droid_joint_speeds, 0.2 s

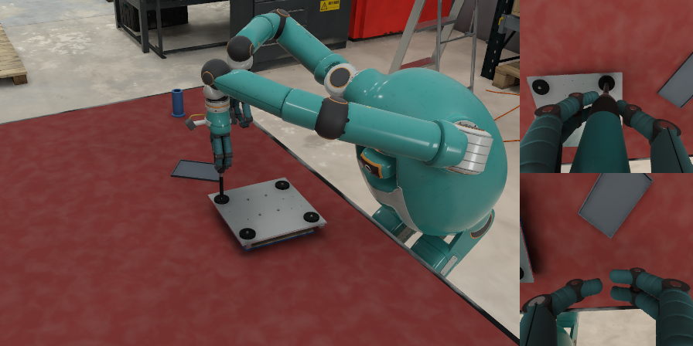R joints 78 111 -32 127 -68 90 -45, 385 -347 139, 0 0 -100, 0 -100 0, 8, tips 0 -13 129, 12 12 130, -12 12 130. L joints 140 10 -79 40 -76 99 -39, 546 -144 163, -1 2 -100, -17 -99 -2, 22, tips 0 20 145, 12 -18 146, -12 -21 146. Torso joints 326. Base. Camera 1090 1040 913, -42 -75 -52, -88 48 2

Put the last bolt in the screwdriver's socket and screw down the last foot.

[0.00, 0.00, 0.00, 0.00, 0.00, 0.00, -0.01, 0.94, 0.000, 0.000, 0.000, 0.000, 0.000, 0.000, 0.000, 0.000, 0.000, 0.00, -0.01, 0.00, 0.03, 0.00, -0.01, 0.03, 0.94, 0.000, 0.000, 0.000, 0.000, 0.000, 0.000, 0.000, 0.000, 0.000, 0.000, 0.000, 0.000, 0.00]
